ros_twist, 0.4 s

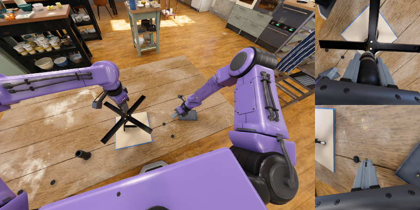R 441 -230 55, 6 53 -85, 31 -82 -49, 2. L 439 72 311, 1 0 -100, 82 57 1, 35. Base. Camera 119 -19 751, 54 -15 -83, -27 -96 0

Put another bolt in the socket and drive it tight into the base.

right_twist: {linear: {x: -0.004, y: 0.088, z: 0.027}, angular: {x: 0.32, y: -0.45, z: 0.44}}
right_gripper: {position: 0.000}
left_twist: {linear: {x: 0.000, y: 0.000, z: 0.006}, angular: {x: 0.00, y: 0.00, z: 0.00}}
left_gripper: {position: 0.025}
cmd_vel: {linear: {x: 0.000, y: 0.000}, angular: {z: 0.000}}
